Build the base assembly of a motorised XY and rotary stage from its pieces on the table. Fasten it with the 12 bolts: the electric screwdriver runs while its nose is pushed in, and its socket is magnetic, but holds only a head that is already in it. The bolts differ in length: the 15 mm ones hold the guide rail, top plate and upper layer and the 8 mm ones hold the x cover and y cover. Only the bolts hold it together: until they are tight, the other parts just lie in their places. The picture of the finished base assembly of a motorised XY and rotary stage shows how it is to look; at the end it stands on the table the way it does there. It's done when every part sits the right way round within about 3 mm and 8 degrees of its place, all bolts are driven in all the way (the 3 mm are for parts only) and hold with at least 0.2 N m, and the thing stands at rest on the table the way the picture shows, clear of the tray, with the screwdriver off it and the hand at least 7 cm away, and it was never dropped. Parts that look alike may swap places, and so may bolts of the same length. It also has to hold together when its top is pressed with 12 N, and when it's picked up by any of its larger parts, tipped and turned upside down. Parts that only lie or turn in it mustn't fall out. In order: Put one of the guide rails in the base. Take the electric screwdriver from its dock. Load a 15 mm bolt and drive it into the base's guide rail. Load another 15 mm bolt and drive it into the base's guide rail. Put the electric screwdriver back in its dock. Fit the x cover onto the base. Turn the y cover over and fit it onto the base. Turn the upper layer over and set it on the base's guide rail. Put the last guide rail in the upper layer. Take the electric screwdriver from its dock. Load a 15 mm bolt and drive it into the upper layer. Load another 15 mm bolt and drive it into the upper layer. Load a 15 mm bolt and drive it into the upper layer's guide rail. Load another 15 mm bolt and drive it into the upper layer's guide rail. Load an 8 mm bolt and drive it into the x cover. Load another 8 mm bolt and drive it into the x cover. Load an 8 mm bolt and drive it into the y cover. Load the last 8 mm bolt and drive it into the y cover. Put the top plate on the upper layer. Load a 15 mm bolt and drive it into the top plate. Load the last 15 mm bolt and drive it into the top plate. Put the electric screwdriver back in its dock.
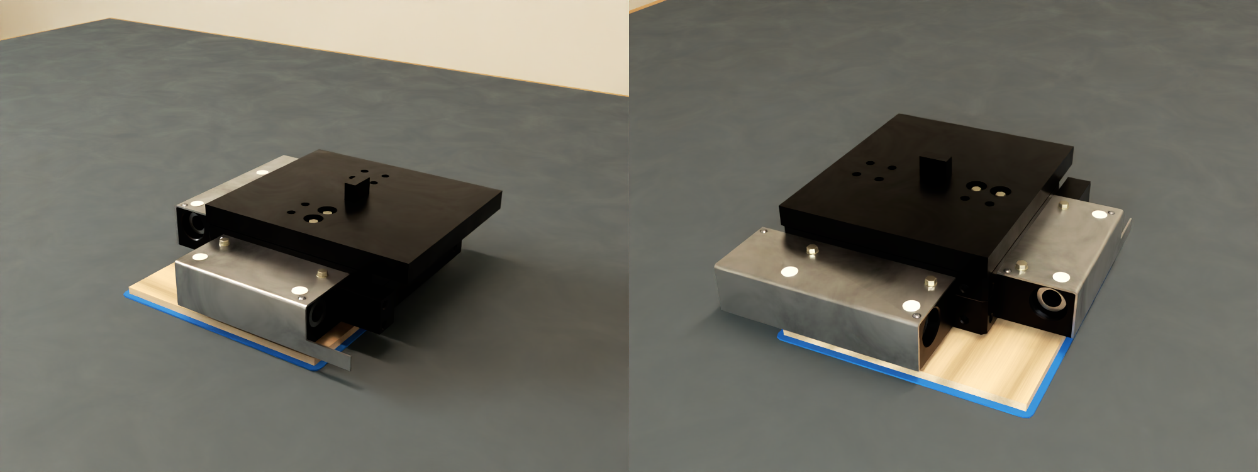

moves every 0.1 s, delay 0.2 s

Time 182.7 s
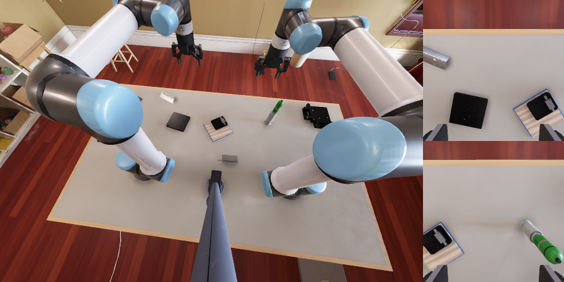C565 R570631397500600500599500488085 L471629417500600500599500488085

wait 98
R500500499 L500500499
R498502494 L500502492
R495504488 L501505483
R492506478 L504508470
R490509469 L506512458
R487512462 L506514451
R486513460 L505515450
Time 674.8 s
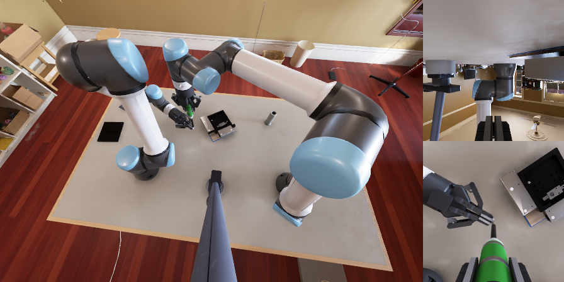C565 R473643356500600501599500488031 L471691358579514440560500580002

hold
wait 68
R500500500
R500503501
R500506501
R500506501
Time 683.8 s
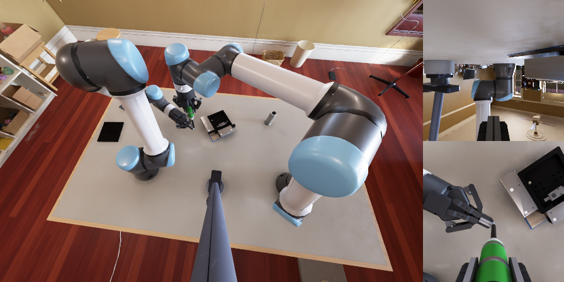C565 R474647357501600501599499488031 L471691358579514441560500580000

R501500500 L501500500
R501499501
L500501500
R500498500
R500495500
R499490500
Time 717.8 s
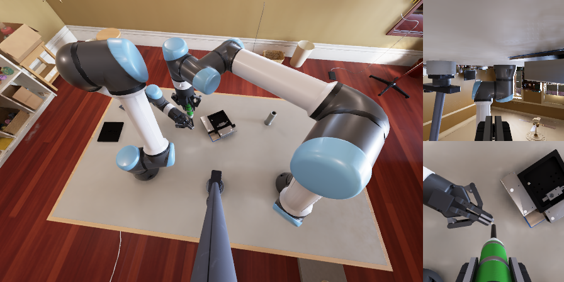C565 R473643356500600502599500488031 L470691359579514441560500580002

hold
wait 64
R501500500
R501501500
R500502500
R500503500
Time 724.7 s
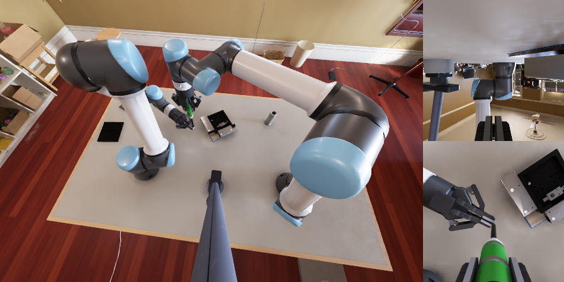C565 R473643356500600502599500488031 L471691358580513441560499580002

R500503499
hold
R500499500
hold
hold
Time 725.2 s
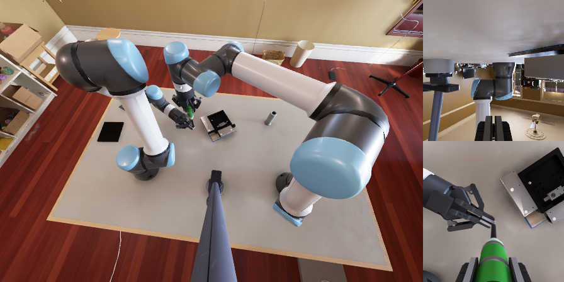C565 R473645356500600502599500488031 L471691358580513441560499580002

hold
R500500500
R500502500
R500503500
R500504500
R500504500
R500506500
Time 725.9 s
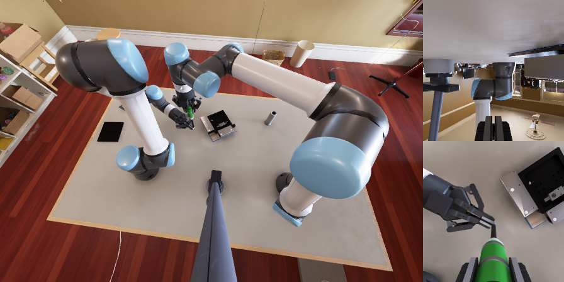C565 R473646356500600502599500488031 L471691358580513441560499580002

R500507500
R500506500
R500505500
hold
hold
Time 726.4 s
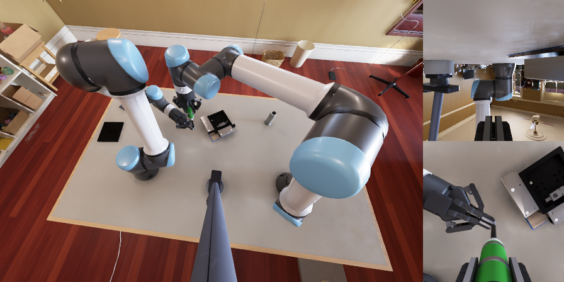C565 R473648356500600502599500488031 L471691358580514441560499580002

R500501500500500500500 L500498500
R501500499
hold
hold
R500502500
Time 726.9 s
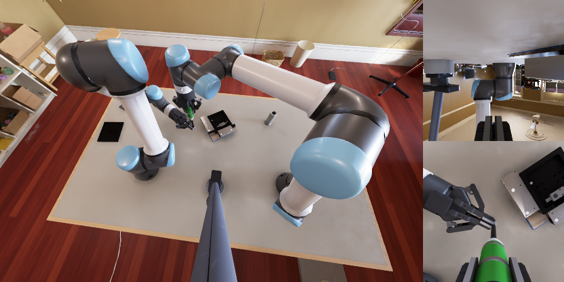C565 R473647356500600503599501488031 L471691358579514441560499580002

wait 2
L500500500500500500506
hold
R500500500 L500500500
hold
R501497500
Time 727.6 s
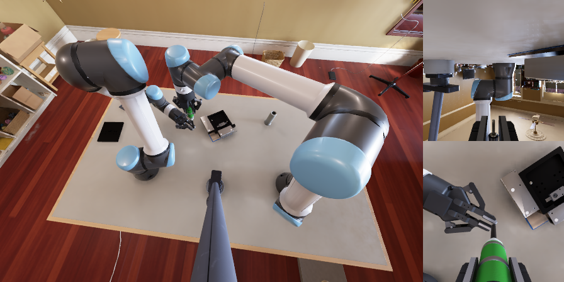C565 R473648356500600502599500488031 L471691358580514441560500580012

R501494500
R500490499
R500487499
R499487500
hold
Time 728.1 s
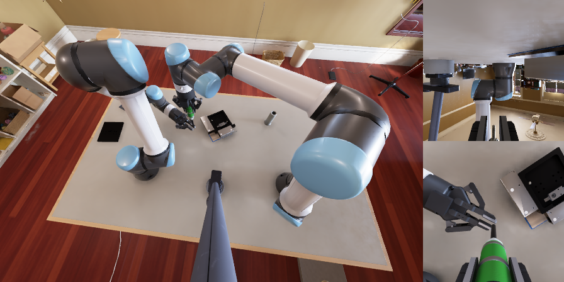C565 R474645356500600502599500488031 L471691358580514441560499580012

R500497500
hold
R500499500
hold
hold
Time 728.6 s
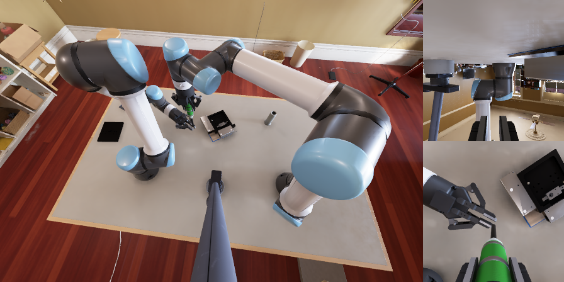C565 R474642356500600502599500488031 L471691358580514441560499580012

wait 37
R504496501 L497500502
R510492503 L491499506501500499497
R520488506 L482499511507501497500
R531486509 L472500516514503495500
R540490512 L465501518522506493500
R546498514 L462503517528508490500
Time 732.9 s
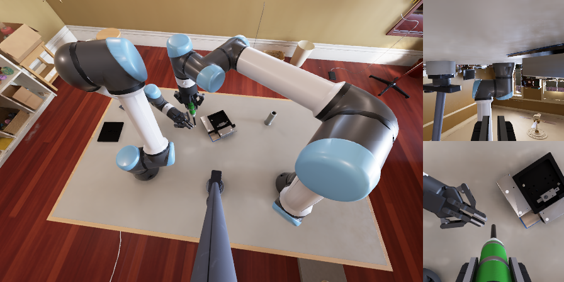C565 R478639358500600502599500488031 L467691361580515441560495580008

R548505515 L460504516532510489500
R547508516 L459504516533511490500
R546511517 L459503515532513491500
R544515516 L458503514532514492500
R539521513 L459503515531515493500
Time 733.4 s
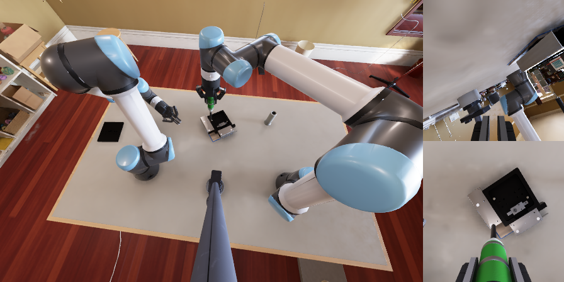C565 R502639365499600502599501488031 L446692370575532442565448555008

R534526511 L460504517530516493500
R526526509 L460505518529517494500
R516521505 L460505517528517495500
R508514503 L458505517528518496500
R503507502 L458505517527519497500
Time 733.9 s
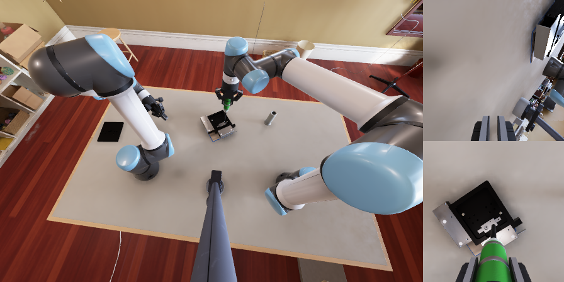C565 R522651372500600502599501488031 L424694378566554448562422499008

L458505517526520499500
L457504517525521500500
L458504516523522501500
L459504516522522501500
L459504517521523502500
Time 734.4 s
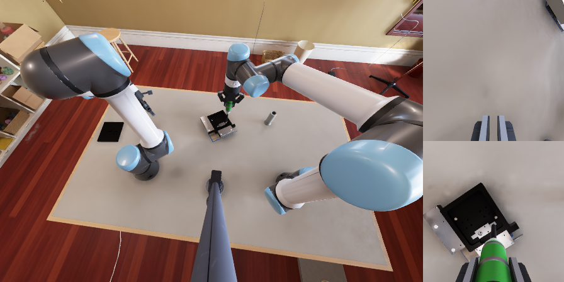C565 R525656373500600502599500488031 L401697388553574458547434442008

L457504517520524504500
L457504517518523505500
L459505517516523506500
L459506517515524507500
L459506517514525507500
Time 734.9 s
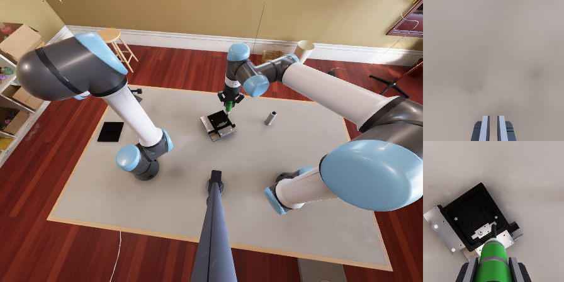C565 R524656373500600502599500488031 L378699396534589471516464408008

L458505517512525508500
L458505517510524510500
L458503517509524510500
L460501516507523510500
L468501513505518509500
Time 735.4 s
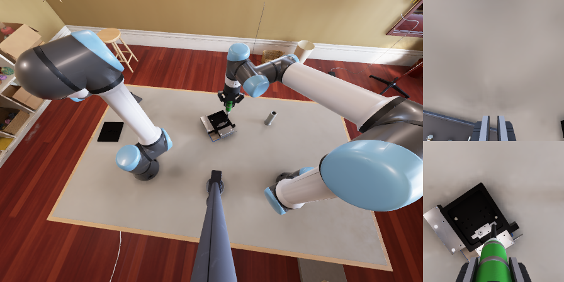C565 R524656373500600502599500488031 L355702406511598482475486404008

L479501509503513507500
L488501505502508504500
L496501502
hold
hold
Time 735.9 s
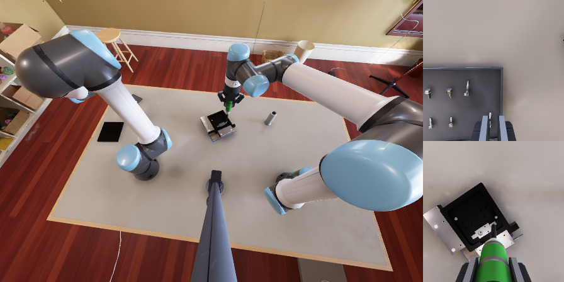C565 R524656373500600502599500488031 L340702411494599489450488415008

hold
hold
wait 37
R500501500
R500503500
R500505500
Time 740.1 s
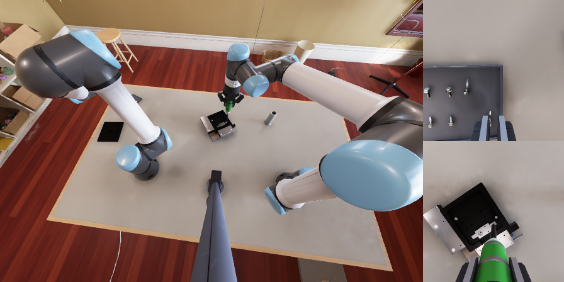C565 R524656373500600502599500488031 L340702411494599490449488415008

R500505500
R500505500
R500505500
R500506500
R500505500
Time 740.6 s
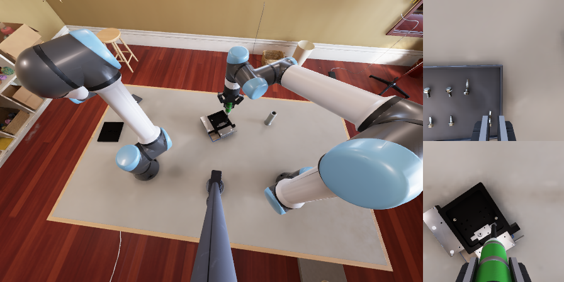C565 R524659373500600502599500488031 L340702411494599490449488415008

R500506500
hold
hold
hold
R500504500
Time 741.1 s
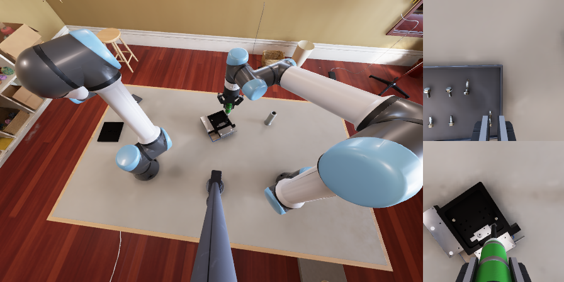C565 R524660373500600502599500488031 L340702411494599490449488415008

hold
R500505500
hold
hold
hold
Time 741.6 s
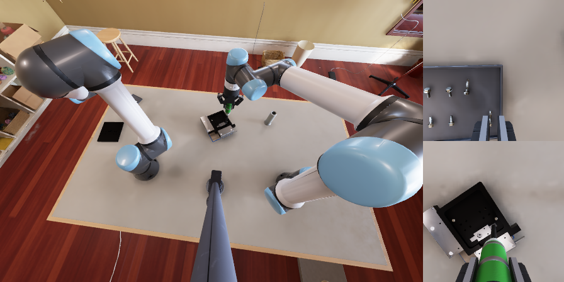C565 R524660373500600502599500488031 L340702411494599490449488415008

hold
R501504500
hold
R500504500
hold
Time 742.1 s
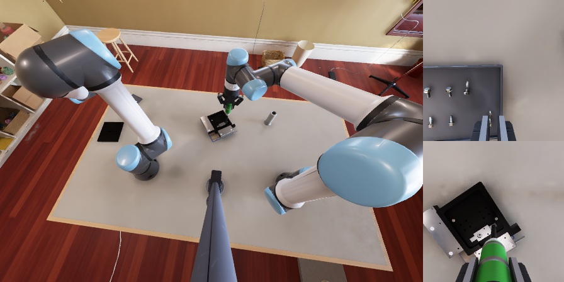C565 R525660373500600502599500488031 L340702411494599490449488415008

hold
hold
R500504500
R500505500
hold
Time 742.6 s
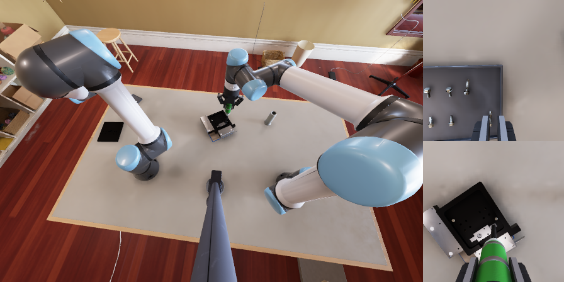C565 R524660373500600502599500488031 L340702411494599490449488415008

R501505500
hold
hold
hold
R500505500
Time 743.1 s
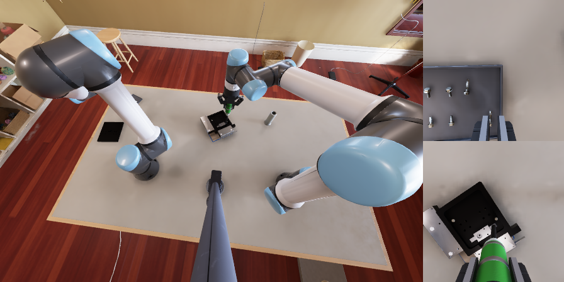C565 R525661373500600502599500488031 L340702411494599490449488415008

hold
hold
R500505500
hold
hold
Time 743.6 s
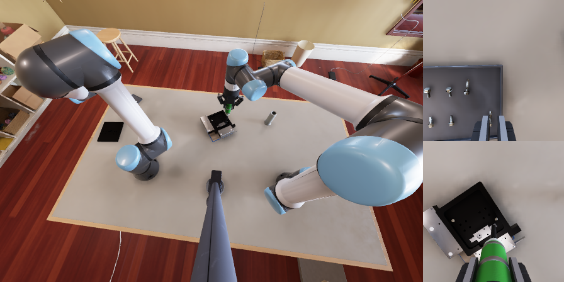C565 R525661373500600502599500488031 L340702411494599490449488415008

hold
R500505500
hold
hold
hold
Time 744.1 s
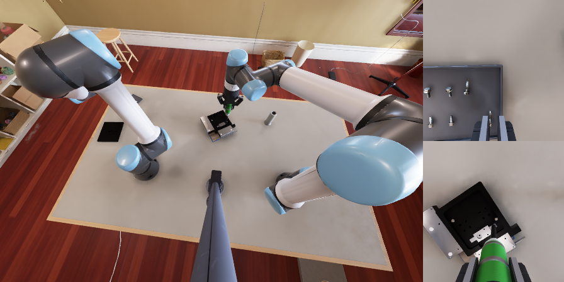C565 R524661373500600502599500488031 L340702411494599490449488415008

R501505500
hold
hold
R500505499
hold
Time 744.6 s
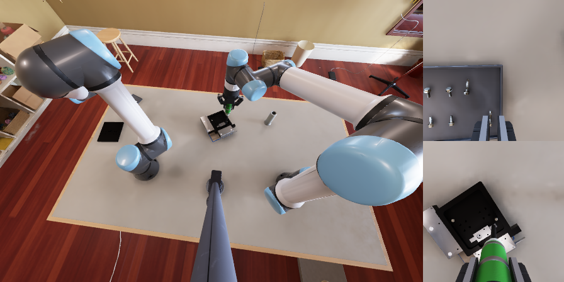C565 R525661373500600502599500489031 L340702411494599490449488415008

hold
hold
R500506500
hold
hold
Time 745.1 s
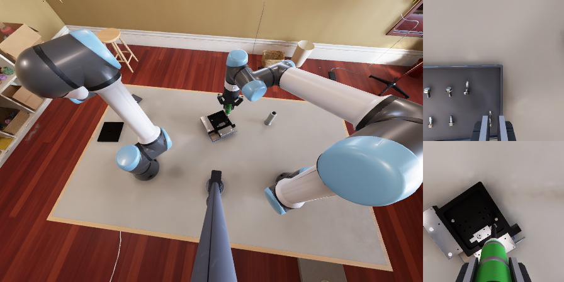C565 R524661373500600502599500488031 L340702411494599490449488415008

R501505500
hold
hold
hold
hold
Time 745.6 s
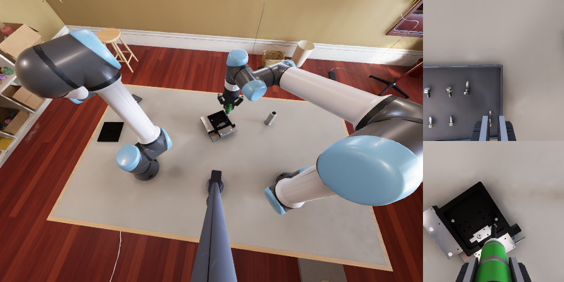C565 R525661373500600502599500488031 L340702411494599490449488415008

hold
hold
hold
hold
hold
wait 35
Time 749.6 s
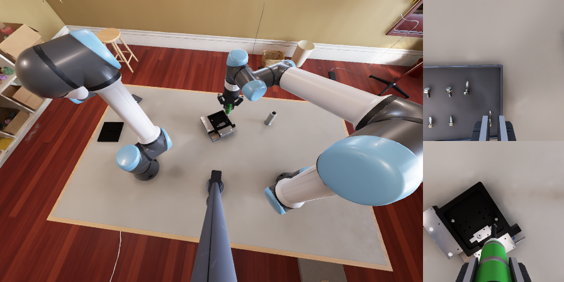C565 R525661374500600502599500488031 L340702411494599490449488415008

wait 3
R500502500 L500503500500501501500
R500498500 L500506500500503501500
R501493500 L500509501500505500500
R500487500 L499511501500505500500
R499477500 L500511501
R497472499 L500509500500501500500
R488473496 L500505500
